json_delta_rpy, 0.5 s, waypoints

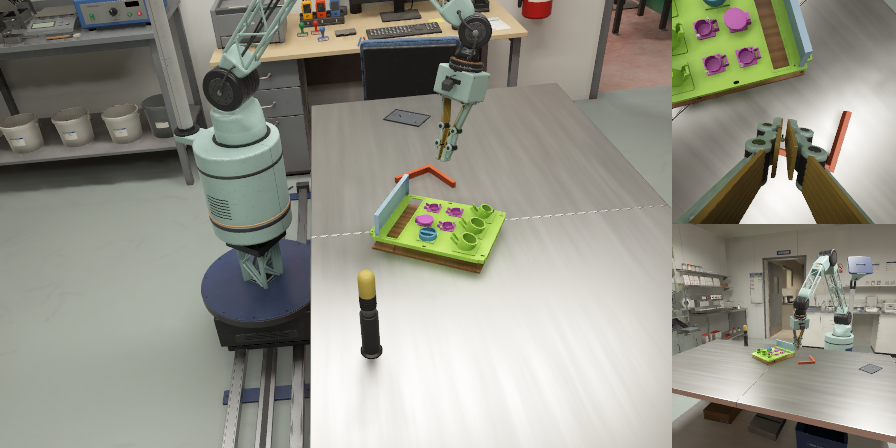R 121 -693 893, -24 12 -96, 30 95 5, 6. Base. Camera -1257 -1310 1708, 66 49 -57, 55 -83 -9

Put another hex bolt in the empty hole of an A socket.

{"arm": {"position": {"x": -159.3, "y": -130.4, "z": -15.7}, "rotation": {"roll": -1.6, "pitch": -14.1, "yaw": -6.0}, "grip": 0.00}, "base": {"forward": -0.2, "left": -0.1, "turn_left": 0.0}}
